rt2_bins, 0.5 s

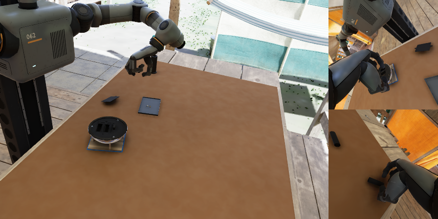R 409 -703 773, 0 0 -100, 67 -75 0, 13, tips 17 26 108, 26 67 109, 6 43 75, -13 40 67. L 426 182 978, 13 -23 -96, 75 66 -6, 13, tips 17 -25 108, 26 -67 109, 6 -44 75, -13 -40 67. Base. Camera 961 -656 1478, -36 75 -55, 87 49 10

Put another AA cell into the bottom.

0 128 127 121 128 128 128 220 128 128 128 128 128 128 128 128 128 128 128 128 128 128 128 128 128 128 219 128 128 128 128 128 128 128 128 128 128 128 128 128 128 128
